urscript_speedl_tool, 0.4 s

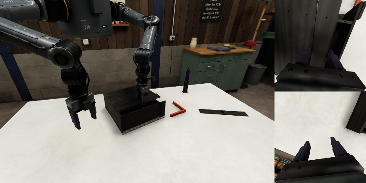R -228 371 450, 0 100 1, 61 -1 79, 68. L 17 443 728, -5 99 14, 48 14 -86, 53. Base. Camera 581, -1 46 89, 100 2 0

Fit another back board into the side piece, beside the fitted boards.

speedl(in_tool([-0.001, 0.000, 0.001, 0.00, 0.00, 0.00]), a=5) # right
rq_move(70) # right
speedl(in_tool([0.005, -0.002, 0.004, 0.00, -0.04, 0.01]), a=5) # left
rq_move(140) # left
set_base([0.000, 0.000, 0.000])
